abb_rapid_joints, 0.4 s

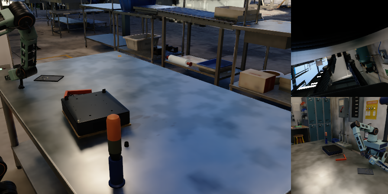R joints 6 68 35 111 82 38 9, 363 438 19, -17 93 -34, -98 -18 0, 30. Torso joints 282. Base. Camera 83 -1298 532, 55 74 -38, 80 -59 -1
MoveAbsJ [5.8,68.2,35.3,111.1,81.5,38.1,9.3], vmax, fine, tool0;
g_MoveTo 29.7;
Set_torso [282.0];
Set_base [0.0,0.0,0.0];

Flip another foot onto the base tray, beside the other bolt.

MoveAbsJ [5.7,68.3,35.4,111.0,81.7,38.0,9.3], vmax, fine, tool0;
g_MoveTo 8.7;
